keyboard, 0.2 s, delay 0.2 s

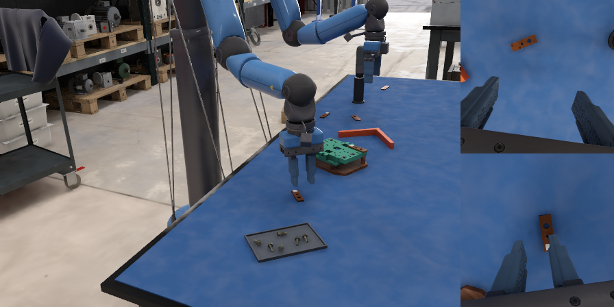R 149 515 1027, 3 100 -4, -98 2 -18, 30. L 467 409 1583, 0 100 0, 49 0 87, 94. Base. Camera 559, -2 39 92, 100 6 0

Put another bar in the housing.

R> a2 f4 s1
